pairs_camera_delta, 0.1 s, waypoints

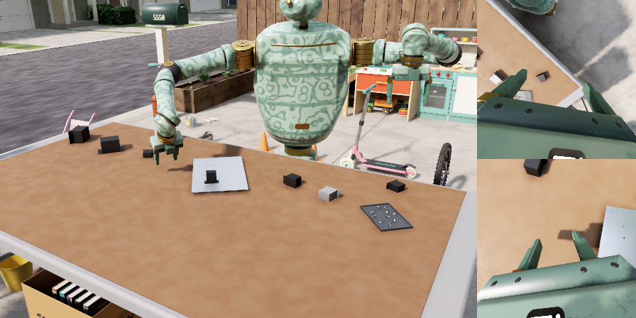R -272 -1 1657, -15 63 77, 89 -24 38, 60. L 577 -200 1512, 2 93 37, 100 -1 -5, 110. Base. Camera 662, -3 -93 -37

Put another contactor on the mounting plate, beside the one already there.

R: position x=-49 y=-18 z=+58 rotation rx=+10.0 ry=+12.5 rz=+7.0 | L: position x=+0 y=+0 z=+0 rotation rx=+0.1 ry=+0.0 rz=+0.0 | base forward=+0 left=+0 turn_left=+0.0
